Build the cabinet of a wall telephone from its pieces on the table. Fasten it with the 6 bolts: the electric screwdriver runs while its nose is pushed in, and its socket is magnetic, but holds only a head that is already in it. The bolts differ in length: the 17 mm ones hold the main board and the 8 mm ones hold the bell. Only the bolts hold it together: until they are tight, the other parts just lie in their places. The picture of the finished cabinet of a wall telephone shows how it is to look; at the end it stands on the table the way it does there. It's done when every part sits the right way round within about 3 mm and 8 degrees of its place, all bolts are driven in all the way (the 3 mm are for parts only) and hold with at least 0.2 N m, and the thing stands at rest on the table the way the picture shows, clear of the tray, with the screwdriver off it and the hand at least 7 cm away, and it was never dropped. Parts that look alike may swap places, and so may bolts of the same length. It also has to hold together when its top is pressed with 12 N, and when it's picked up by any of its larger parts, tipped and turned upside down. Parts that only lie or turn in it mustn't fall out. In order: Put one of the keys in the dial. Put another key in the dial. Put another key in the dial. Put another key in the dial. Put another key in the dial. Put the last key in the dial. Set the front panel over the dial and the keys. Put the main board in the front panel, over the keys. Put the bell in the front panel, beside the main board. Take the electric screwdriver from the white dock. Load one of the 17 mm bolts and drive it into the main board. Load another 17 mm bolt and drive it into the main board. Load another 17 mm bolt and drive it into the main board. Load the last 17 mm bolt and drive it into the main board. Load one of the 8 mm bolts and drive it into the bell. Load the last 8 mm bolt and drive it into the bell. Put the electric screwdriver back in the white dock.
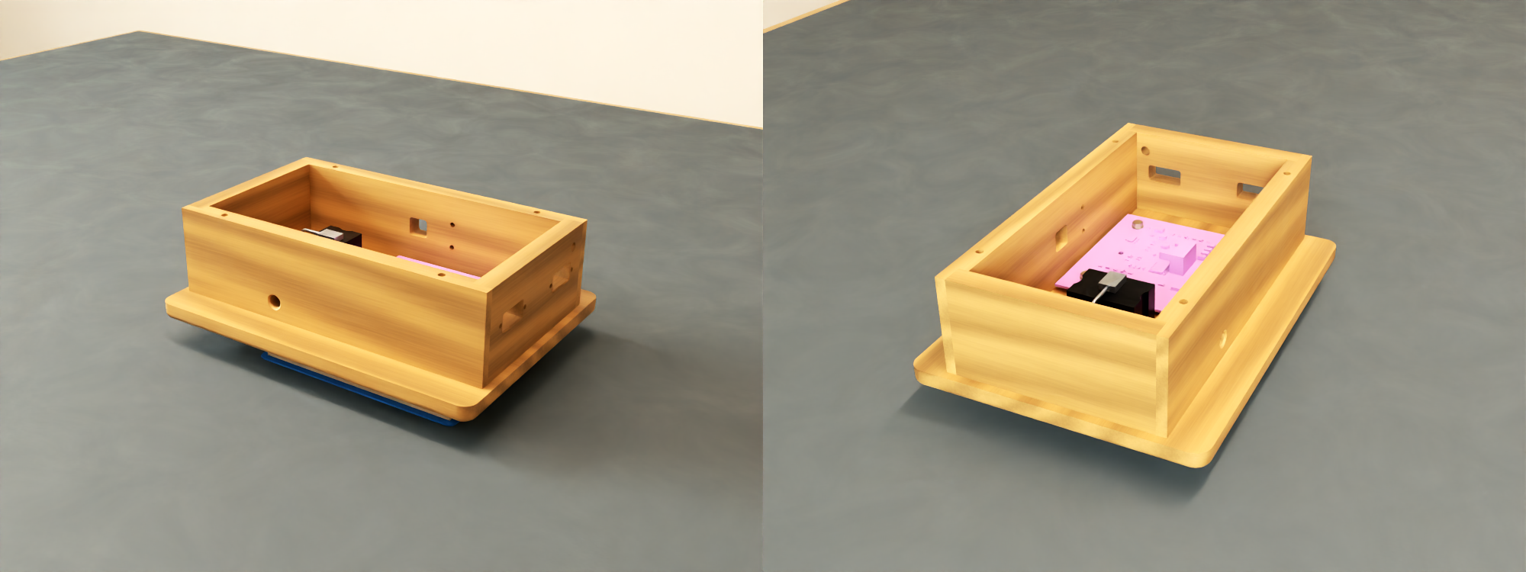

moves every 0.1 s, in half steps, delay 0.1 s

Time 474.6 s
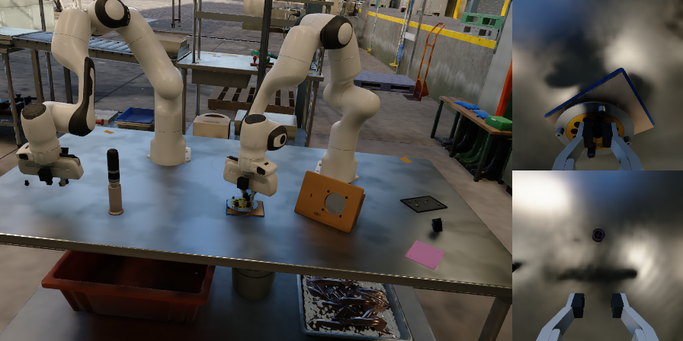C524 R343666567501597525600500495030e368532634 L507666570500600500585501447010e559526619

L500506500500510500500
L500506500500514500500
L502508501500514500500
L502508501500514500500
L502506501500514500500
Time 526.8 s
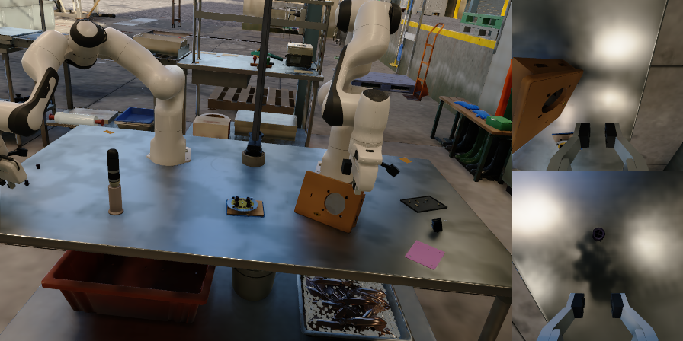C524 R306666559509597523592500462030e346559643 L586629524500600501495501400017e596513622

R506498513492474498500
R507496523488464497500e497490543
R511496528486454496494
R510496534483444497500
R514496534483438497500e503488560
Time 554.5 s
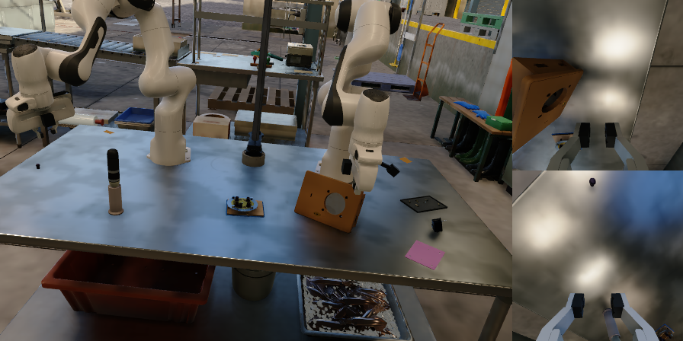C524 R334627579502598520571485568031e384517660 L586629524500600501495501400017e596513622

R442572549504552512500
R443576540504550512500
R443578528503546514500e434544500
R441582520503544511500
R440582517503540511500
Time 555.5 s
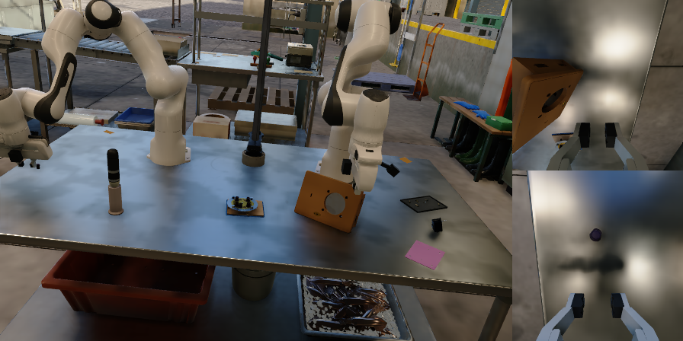C524 R305664593503597525600498496031e358538655 L586629524501600501495501400017e596513622

R497506498
hold
hold
hold
hold
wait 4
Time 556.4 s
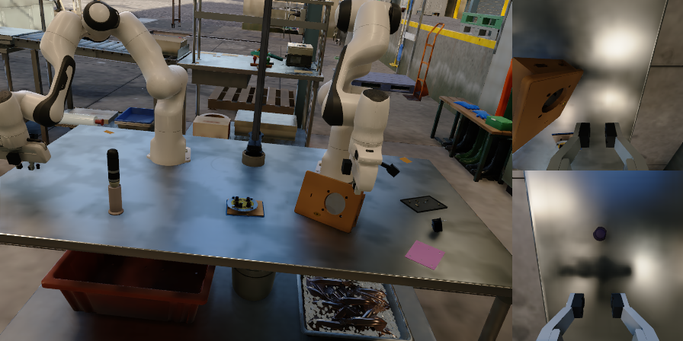C524 R304666593502597524600500495031e356540655 L586629524500600501495501400017e596513622

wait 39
R501500503500502500500
R502496515493512503500e505494519
R503494533487524506496
R502492546482532506500
R503494551481534505500 L500500500
R502498553480536506500
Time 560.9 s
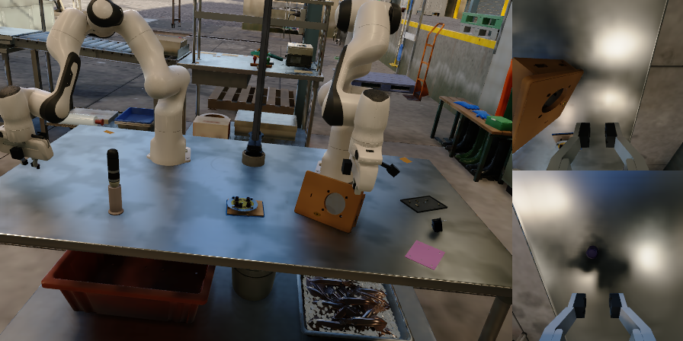C524 R305665600502599515597502476027e359536660 L586629524500600501495501400017e596513622

R504502547481532505500
R504508535485524502500
R504512524490518501500
R504516512
R501518506e488514509
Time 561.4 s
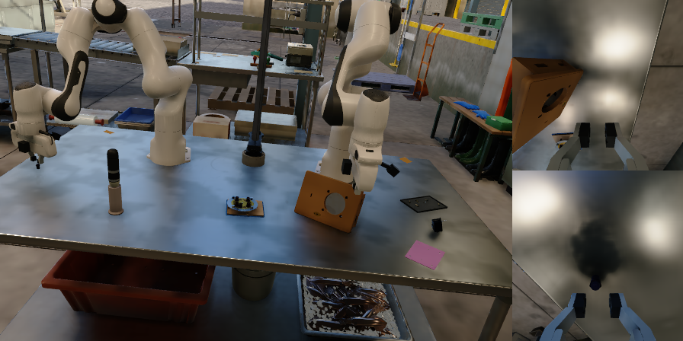C524 R306666610500600501589500453027e363533668 L586629524500600501495501400017e596513622

R500518500
R500514500
R500508500
hold
hold
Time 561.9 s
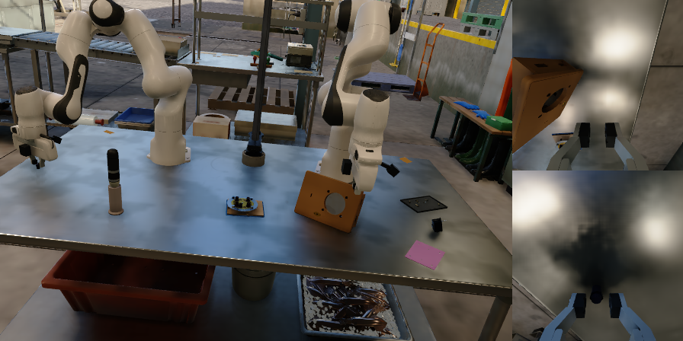C524 R306670611500600501589500454027e360536669 L586629524501600501495501400017e596513622

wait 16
R499498502497502501500
hold
hold
hold
hold
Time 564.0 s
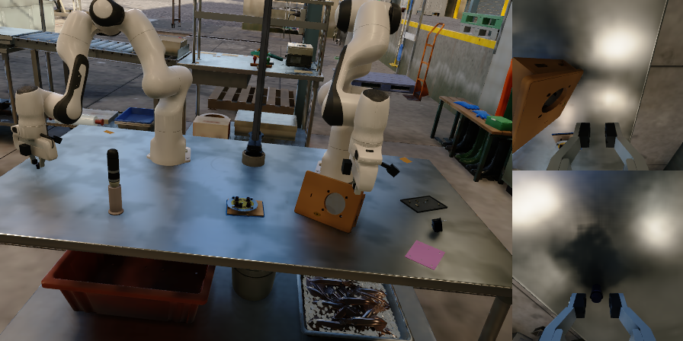C524 R306670611500600500588500453027e360536669 L586629524500600501495501400017e596513622

hold
hold
hold
hold
hold
hold
hold
hold
hold
hold
hold
hold
hold
hold
hold
hold
hold
hold
hold
hold
hold
hold
hold
hold
hold
hold
hold
hold
hold
hold
hold
hold
hold
hold
R500500500500500500474
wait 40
R502494501 L492500505501496503500
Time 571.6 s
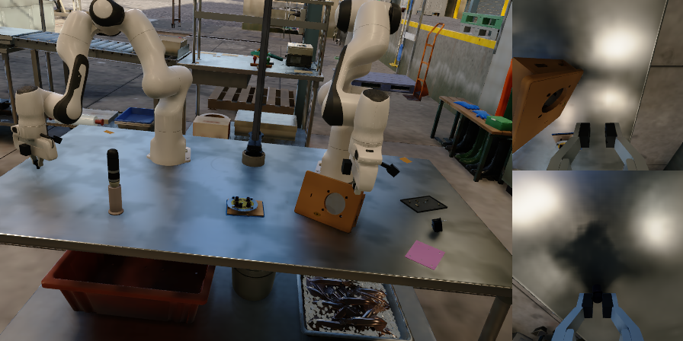C524 R306670611500600500588500453011e360536669 L586629524500600501495501400017e596513622

R502482501 L478498512503486511500
R502468501 L463496522505474519500
R503460499501500498500 L451496526506466525500
R509450496500502496500 L439496530509460531500
R516440493501506494500 L428496538513456536500
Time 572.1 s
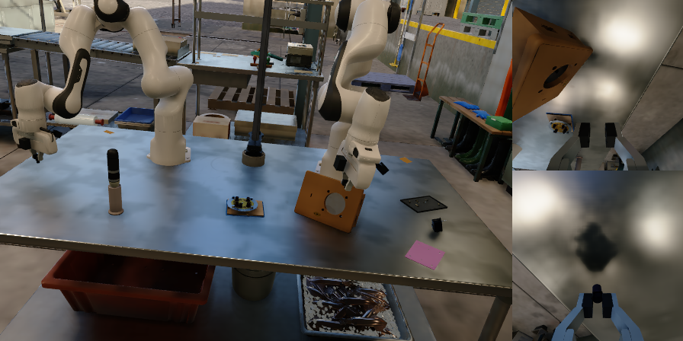C524 R307662611501600500588499453011e364532669 L577628529485599503516505401017e596512625

R525430487501510491500 L421494541516452538500
R537426478499514486500e554460496 L415494539521452539500
R541420469502518482500 L416494537525454539500
R542418458502520478500 L417494536527454540500
R544418447504522474500e540474480 L417494536531456541507
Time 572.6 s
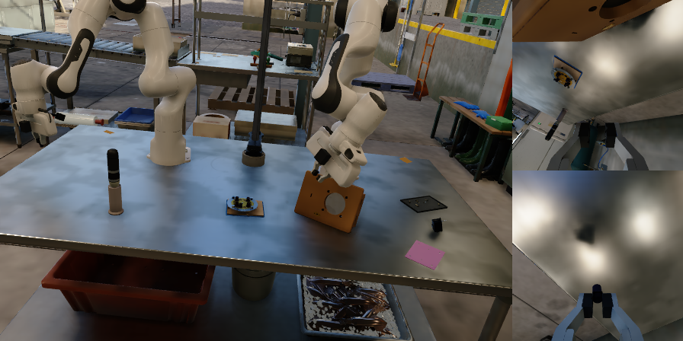C524 R316643605512599499581490442011e378521668 L555627540450586505551534421017e596511629

R545422438505524473500 L418494538534460540500
R549426432506524471500 L421492541537462539500
R551432428506524471500 L422492543541466540500
R555440426506524471500 L423490544544468539500
R561448427508522472500e487506490 L423490544547472538500
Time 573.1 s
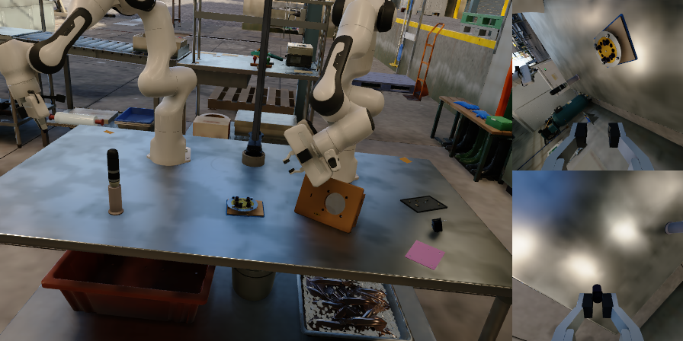C524 R329623588535594499561476424011e387516661 L534625551420560506554575462024e594511629

R566456428510520473500 L422490543547476538500
R568462427509520475500 L424492543549478539500
R572466429510520476500 L425490541550482538500
R578470435510518476500e484508488 L425492538545486535500
R584474439510518476500 L428494533539490529500
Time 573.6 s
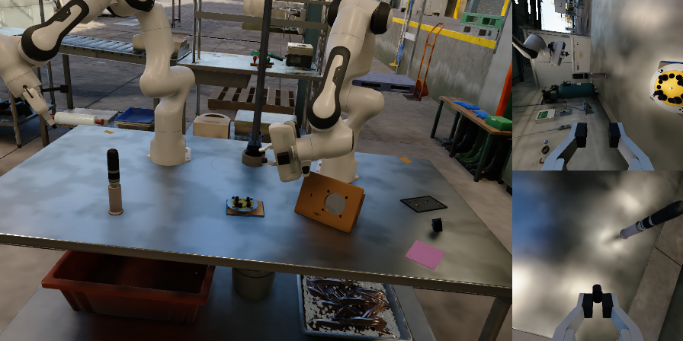C524 R347612569555584498539472412011e385517657 L513622562404526507527596511024e589512625

R591478443510516476500 L432498526530494523500
R596480447511514479500 L440500517523496516500
R594484450511514479500e501500487 L449502511514498511500
R597486454511514479500 L459502505
R602488460513514480500e502500489 L466504505502500501500
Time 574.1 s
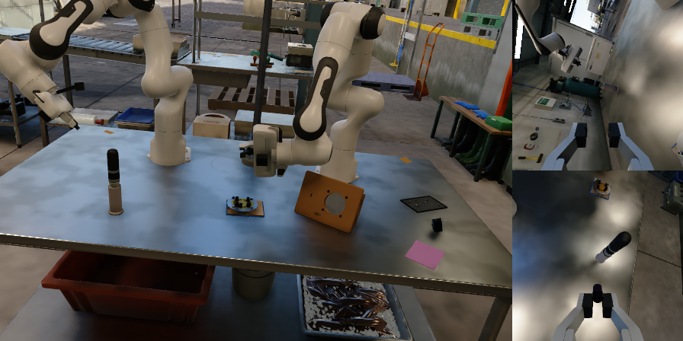C524 R372607554570571497520476405011e385517652 L496622567401509506510594534024e583516619

R606488465513512480500 L476502501
R605488471513512480500
R607490479513512480500
R608492485513512480500e515494495
R607492491514512481500
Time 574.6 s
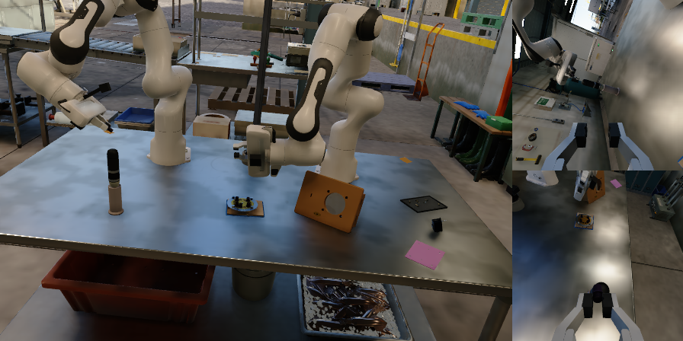C524 R401604546581558497506486401011e388515649 L492622567401509506510593534024e580517617

R607494498514510481500
R608496501515510479500 L500500500
R606496507516510477500
R608498512516508477500
R606502518516508477500
